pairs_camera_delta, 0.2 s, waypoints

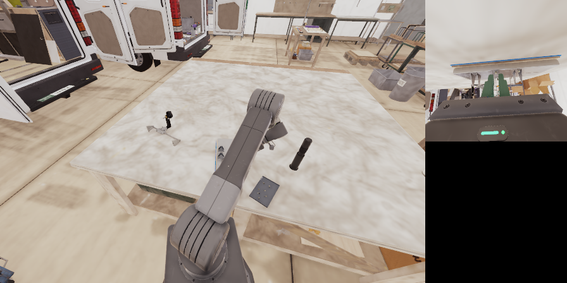R 178 39 964, -79 42 44, -5 68 -73, 10. Base. Camera 736, 0 -73 -68

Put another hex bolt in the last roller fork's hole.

position x=+0 y=+0 z=-1 rotation rx=-0.1 ry=+0.3 rz=-0.3 | base forward=+0 left=+0 turn_left=+0.0
